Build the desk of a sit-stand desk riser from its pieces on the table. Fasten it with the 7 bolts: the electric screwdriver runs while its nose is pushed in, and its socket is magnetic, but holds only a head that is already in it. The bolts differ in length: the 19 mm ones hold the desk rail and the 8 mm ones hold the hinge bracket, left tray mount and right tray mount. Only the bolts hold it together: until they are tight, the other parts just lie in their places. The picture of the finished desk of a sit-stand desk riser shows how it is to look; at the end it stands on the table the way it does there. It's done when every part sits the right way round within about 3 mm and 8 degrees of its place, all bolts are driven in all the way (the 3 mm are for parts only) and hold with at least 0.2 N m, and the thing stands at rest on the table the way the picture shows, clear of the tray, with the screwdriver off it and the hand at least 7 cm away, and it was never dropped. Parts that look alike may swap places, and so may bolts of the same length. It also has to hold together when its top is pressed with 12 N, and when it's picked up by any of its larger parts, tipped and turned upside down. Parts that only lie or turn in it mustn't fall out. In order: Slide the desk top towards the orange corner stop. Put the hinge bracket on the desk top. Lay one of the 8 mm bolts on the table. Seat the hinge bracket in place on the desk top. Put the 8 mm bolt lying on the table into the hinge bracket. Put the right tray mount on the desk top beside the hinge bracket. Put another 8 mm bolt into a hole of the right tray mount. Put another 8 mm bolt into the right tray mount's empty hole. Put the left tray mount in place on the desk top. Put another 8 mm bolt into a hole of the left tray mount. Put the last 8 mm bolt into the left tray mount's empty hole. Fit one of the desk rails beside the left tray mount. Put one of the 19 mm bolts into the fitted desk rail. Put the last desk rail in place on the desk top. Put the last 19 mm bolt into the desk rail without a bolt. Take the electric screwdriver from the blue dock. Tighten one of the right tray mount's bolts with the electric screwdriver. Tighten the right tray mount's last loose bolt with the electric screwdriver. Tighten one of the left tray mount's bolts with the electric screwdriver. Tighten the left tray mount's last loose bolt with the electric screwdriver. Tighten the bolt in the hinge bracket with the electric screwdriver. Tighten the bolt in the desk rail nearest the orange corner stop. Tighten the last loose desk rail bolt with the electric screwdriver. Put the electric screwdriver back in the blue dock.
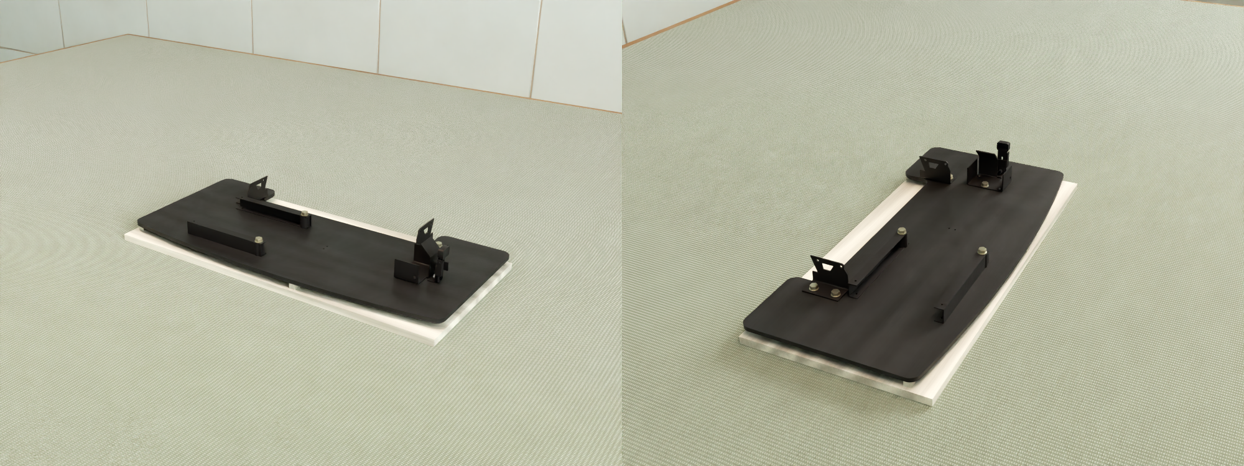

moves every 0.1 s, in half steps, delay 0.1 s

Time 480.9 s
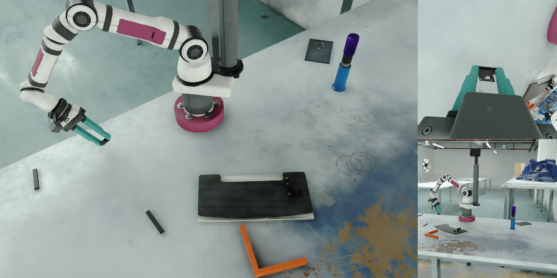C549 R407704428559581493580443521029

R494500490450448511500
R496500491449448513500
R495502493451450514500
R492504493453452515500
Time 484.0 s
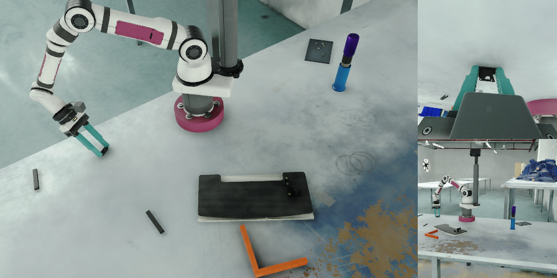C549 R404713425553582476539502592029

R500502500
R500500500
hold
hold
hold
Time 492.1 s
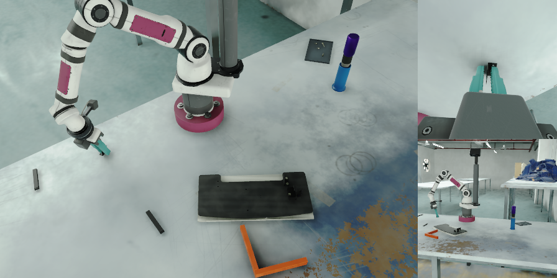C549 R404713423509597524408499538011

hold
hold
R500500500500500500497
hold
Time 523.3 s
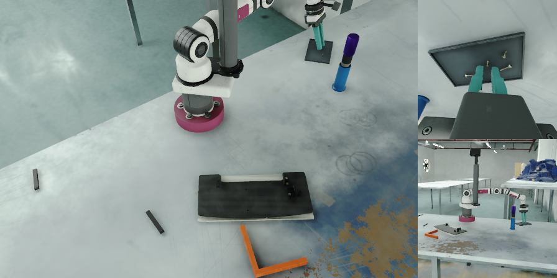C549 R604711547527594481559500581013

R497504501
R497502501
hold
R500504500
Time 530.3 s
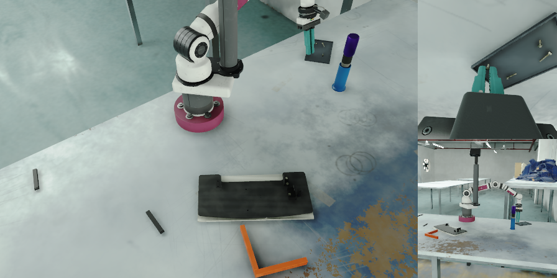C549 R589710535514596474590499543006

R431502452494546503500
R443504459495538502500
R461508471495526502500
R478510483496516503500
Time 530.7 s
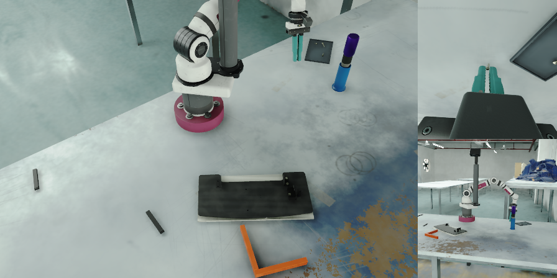C549 R574710524503595468600500509006

R489512491
R497512496
R501508498
R501504498
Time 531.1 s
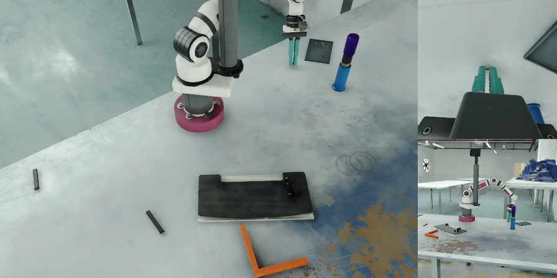C549 R572713522500594467600501504006

R500502500
R500502500499500497514
R500500500498500499507
R500500500500500500500
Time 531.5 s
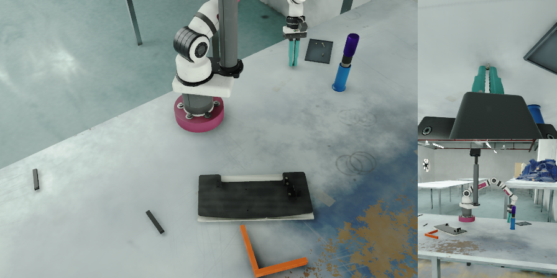C549 R572713522501594467600500504006

hold
hold
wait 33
R498494499500502500500
R495480497501506503500
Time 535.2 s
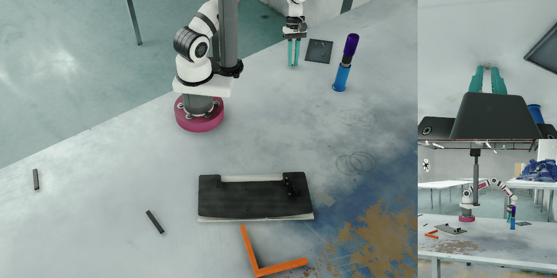C549 R572713522501594467600500504013

R488470493506514506500
R475474484511528513500
R463480477517544519500
R454484479520562525500
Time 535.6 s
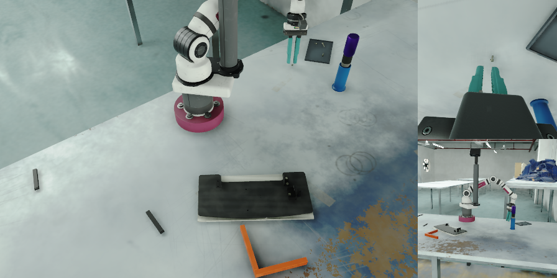C549 R568708520491596473599507490013

R452484484524572527505
R457482492525576528500
R467482497526578526500
R478482502526580526500
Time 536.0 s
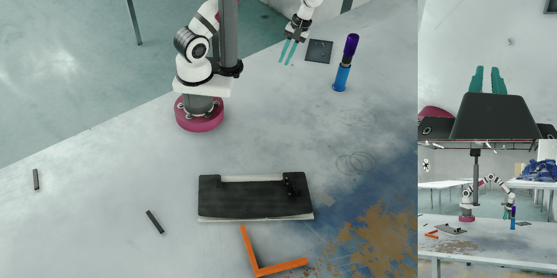C549 R560705517469595496584525451015

R490480506526580524500
R505480507524582523500
R515482506523582524500
R517486507521580528500
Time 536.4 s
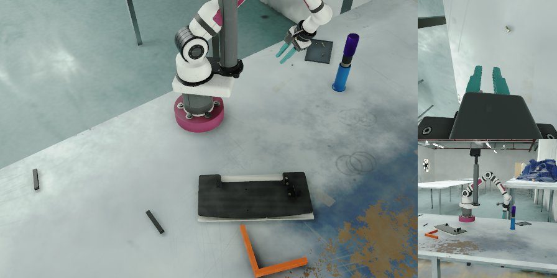C549 R559701517464585539532550420018

R515490511517576535503
R507498516513572542500
R503504520511568550500
R504506521512568553500
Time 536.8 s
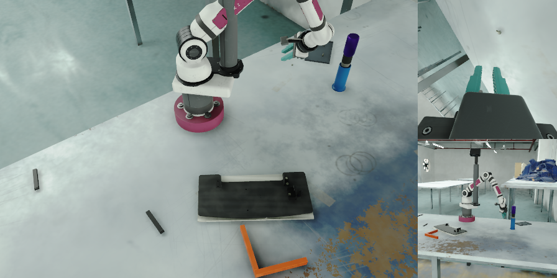C549 R561700519471572563480560423018

R509506517513566555494
R515504513514566556500
R522504510514566556500
R528508504514564556500
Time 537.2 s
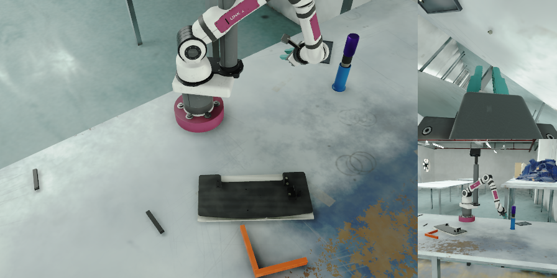C549 R562701522481555581427547450015

R533512498515560554500
R533512494514556549500
R530516492511546541500
R521528491508532527500
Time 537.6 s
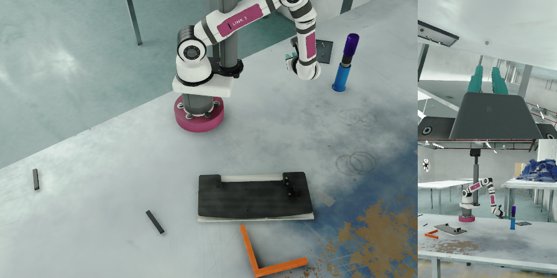C549 R569703522502541591401511497015

R513534493506520515500
R506530497
R501520498
hold
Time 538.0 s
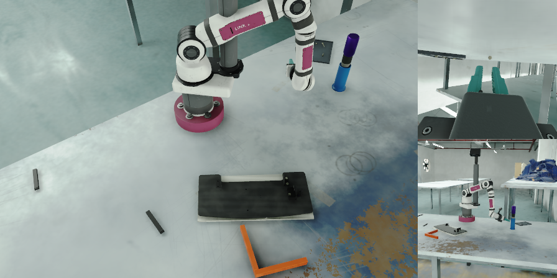C549 R571709521509538592400501509015

R500502500
hold
hold
hold
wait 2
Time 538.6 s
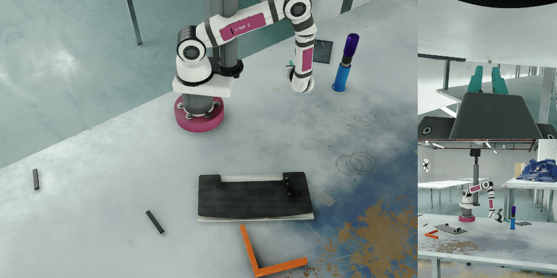C549 R571710521509539592400501509015

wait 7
R499500502
R496504503501498503500
R495506504
R497508505
R499506506
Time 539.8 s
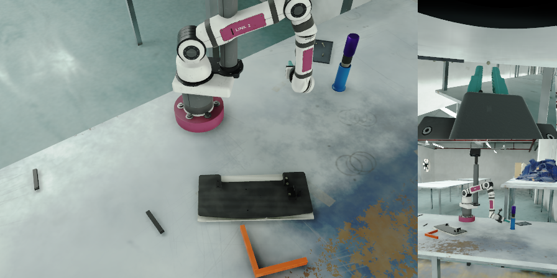C549 R571711522508538592400500508015

R499506506
R500506504
hold
R499502502
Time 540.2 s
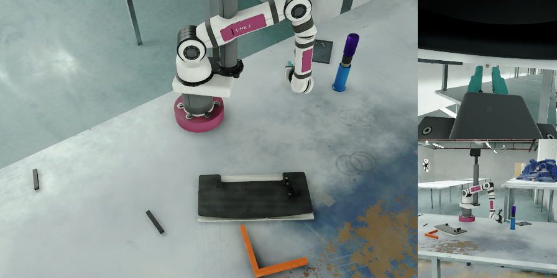C549 R571712523508538592400500508015

R499502502
R501504503
hold
R501504503
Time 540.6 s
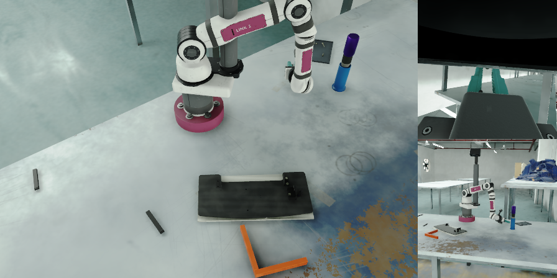C549 R571713523508538592400500508015

hold
R500500500
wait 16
R500500500500500500485
hold
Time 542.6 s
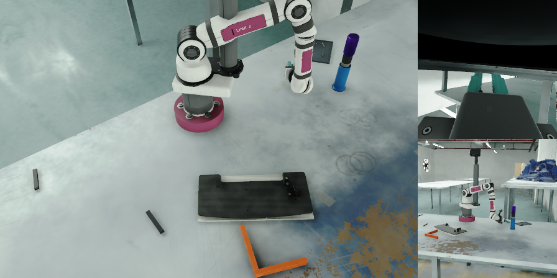C549 R571713524508538592400500508015

hold
hold
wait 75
R500494500
R501482498
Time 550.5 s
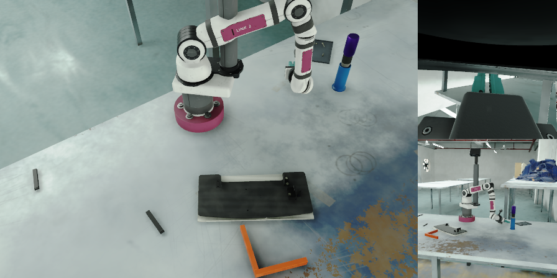C549 R571713524508538592400500508006

R499466493498498499500
R497452485499496497500
R494452469497494496500
R492464449496492495500
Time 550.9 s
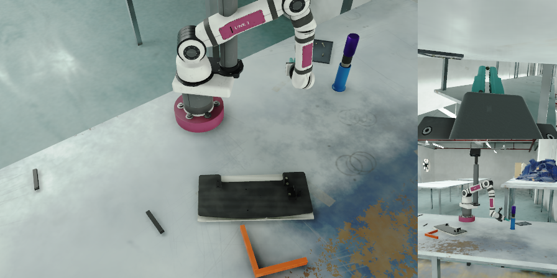C549 R570706522507539592400501508006

R486474430494490494500
R480480418493486492500
R472484411491486492500
R470486407488486493500
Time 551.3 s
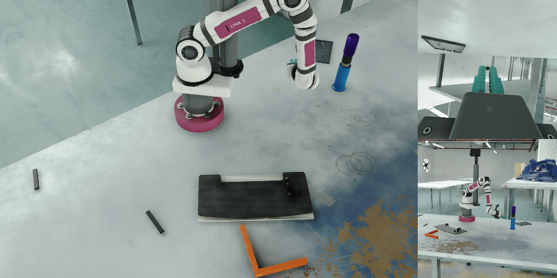C549 R567699506503543590400507500006

R464488404488486493500
R460490404487486495500
R456492402485486494500
R454492403482484495500
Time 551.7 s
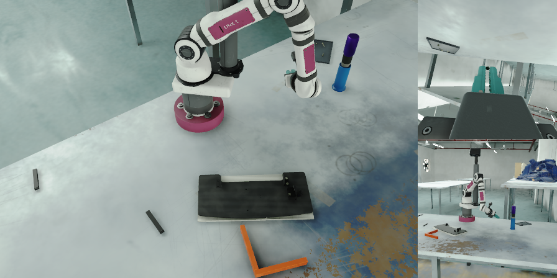C549 R559697486498551586401512491006

R453494400483484490500
R456500402481484485500
R462504401478482474500
R471506396477478464500
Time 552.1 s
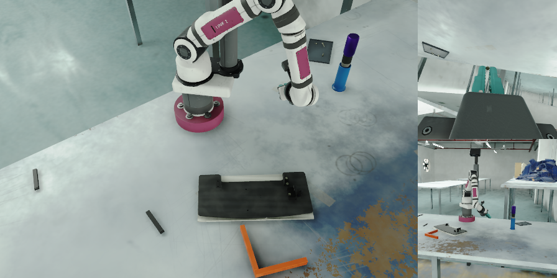C549 R551696468496560580403518482006

R474508396475476458500
R472512395472474457500
R466514398469472457500
R462510401467470461500
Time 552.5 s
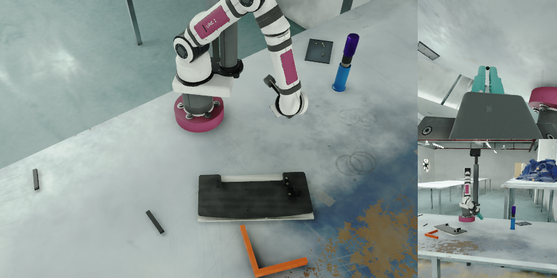C549 R545697444506574566419542460006

R456508399465470464500
R448508400465468469500
R443508401463466472500
R439506404463464477500
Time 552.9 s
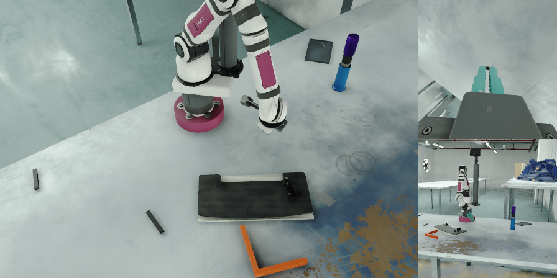C549 R535699423514586550442548434006

R433504407461464480500
R426504410461462483500
R423504413461462487500
R415504418463462493500
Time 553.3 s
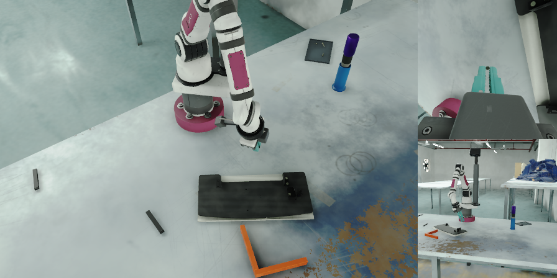C549 R521699405518594530469534412006

R411504422463462497500
R409504428462460502500
R418504438466464504500
R429504451472470505500
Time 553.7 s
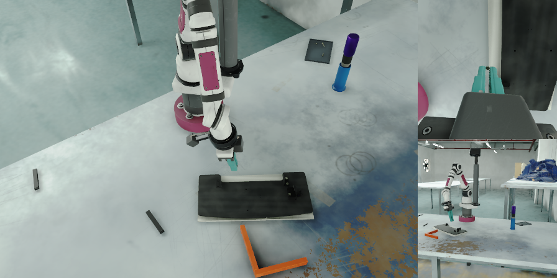C549 R504700389516598510495510401006

R447506468481480505500
R469512482488488505500
R486520492
R497530498
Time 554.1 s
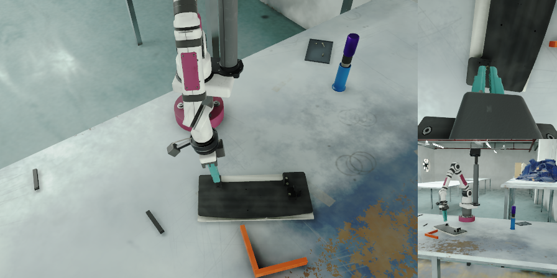C549 R495701384513599500507499400006

R501530498
R500522500
R500512500
hold
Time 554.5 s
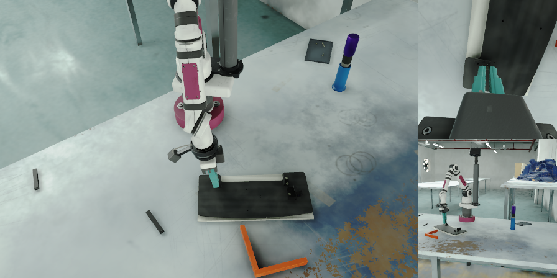C549 R494707384513599500508499400006

hold
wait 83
R500502500
R500506500502498501500
R500508500504498500500
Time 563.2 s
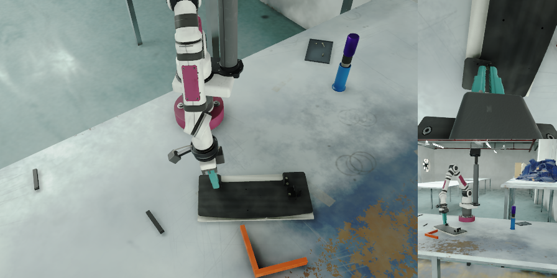C549 R495707383513599500508499400006

R500506500
hold
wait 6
R500502500
R500508500
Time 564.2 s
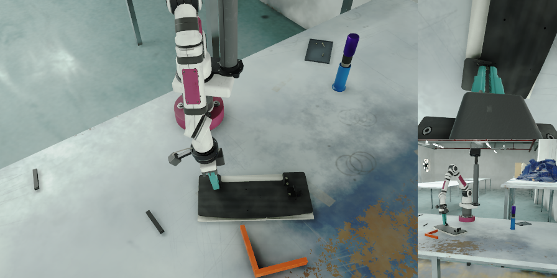C549 R495708383513599502509500400006

R500512500
hold
hold
R500502500
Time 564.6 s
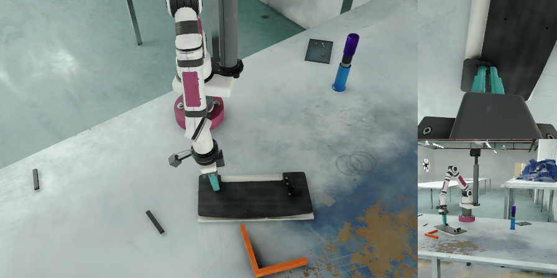C549 R495710383513599502509500400006

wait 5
R500502500500500500514
R500502500500500500504
hold
hold
hold
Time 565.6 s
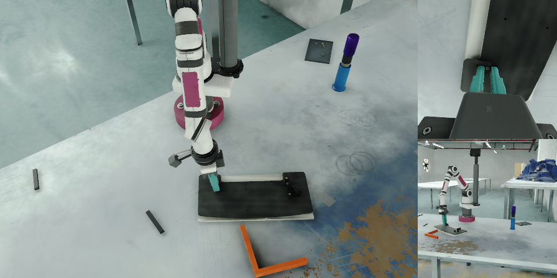C549 R495710383513599502509501400010

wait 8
R500498500
R498490499
R498480499
R498484499
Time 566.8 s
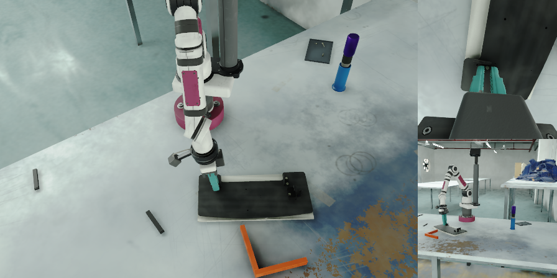C549 R494708383513599502509500400010

hold
hold
R500500500
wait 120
R498492499
R497478498
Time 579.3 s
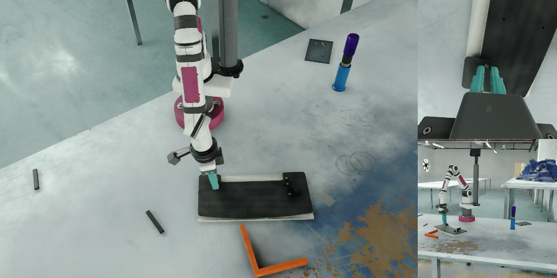C549 R494707383513599502509501400010

R502470501500498500500
R511472504502492501500
R531480510503482502500
R552490518506472506500
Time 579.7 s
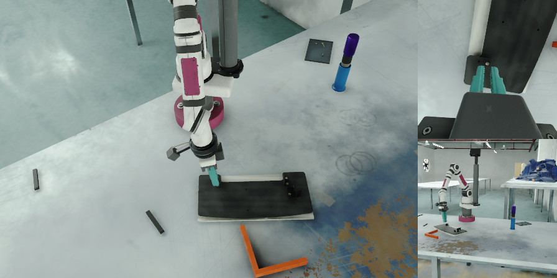C549 R496701384512599502512501401010

R572498527508462507500
R585502536508452507500
R591504547507448508500
R589502550506446510500
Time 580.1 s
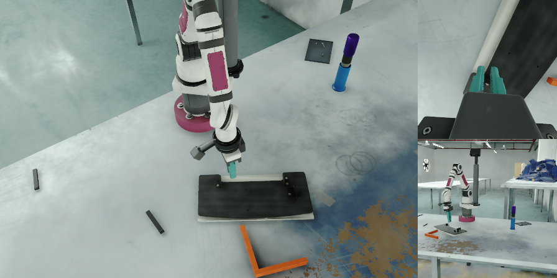C549 R509701389506599509536506407010

R585500553506446510500
R579498556506446510500
R574498560505448512500
R568500563502448513500
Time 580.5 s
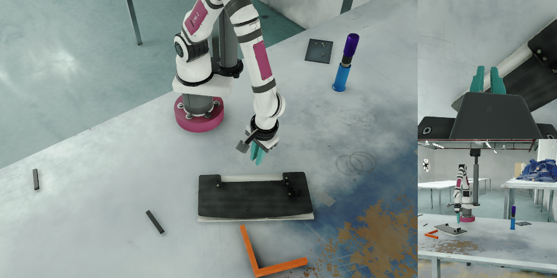C549 R526701400492599512568514428010

R564500566499448513500
R558500567498448512500
R556498568498448512505
R555498570496448511500
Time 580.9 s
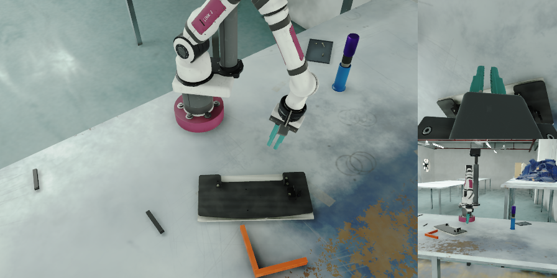C549 R541701416476597504589523461010

R554498572494448510500
R551500572491448511500
R548498573490450510500
R543496575489450508500
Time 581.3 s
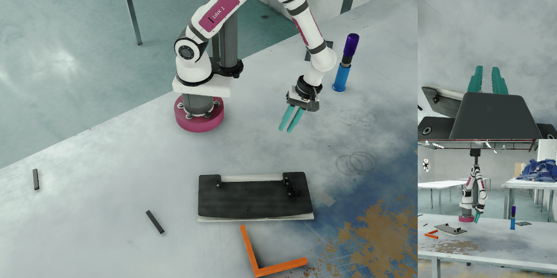C549 R550700429469595489595530490015

R538496579489450508500
R536496582487450507500
R535498584486450504500
R531498588486450501500
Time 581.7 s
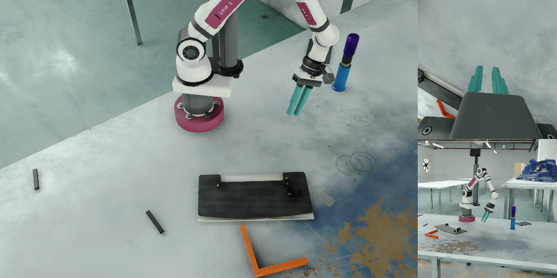C549 R559699447472590466590537524015

R526498593484450500500
R523500598485450498500
R525502599489454496500
R530502597492460493500
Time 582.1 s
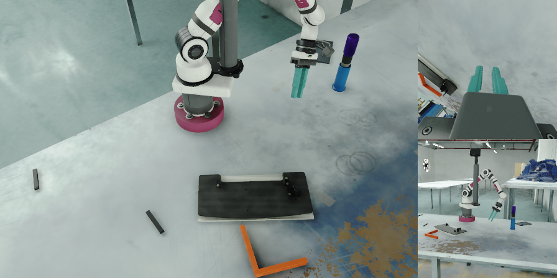C549 R563699464485585449578541547015

R540504596498466495500
R552506598507474495500
R562508597512478495500
R564508594516482495500
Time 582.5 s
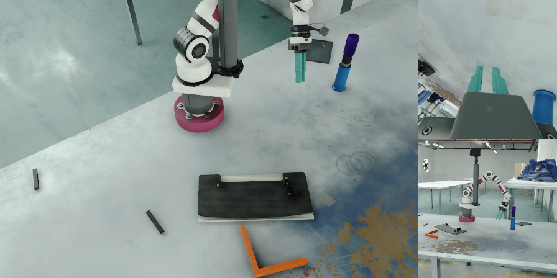C549 R573699486503584446565539565015

R563508593517482494500
R561508592517482494500
R556508591517480494500
R553508594519480495500
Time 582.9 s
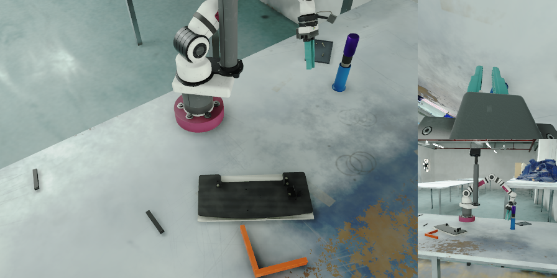C549 R585701505512589456557530576015

R549506596519480495500
R547504600517480494500
R543504600517480494500
R536506598518478492500
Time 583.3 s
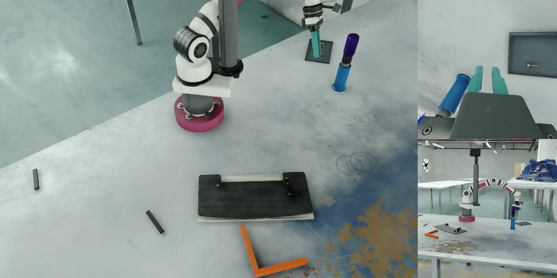C549 R594701522519592467549521585015

R529506595518478492500
R525506594517478494500
R522506588516478493500
R519508577516480493500
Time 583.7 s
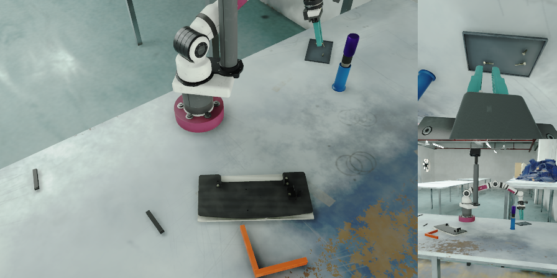C549 R600702544527595482534508594015

R514516561513484493500
R510526540509490496500
R506530522
R503526511
